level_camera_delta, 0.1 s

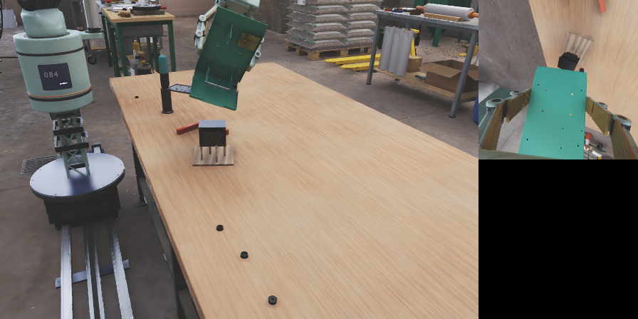R -38 232 1070, -17 70 -69, 93 34 11, 137. Base. Camera 538, 0 46 89, 100 0 0

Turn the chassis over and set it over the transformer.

R495496496502487512483 B500500500
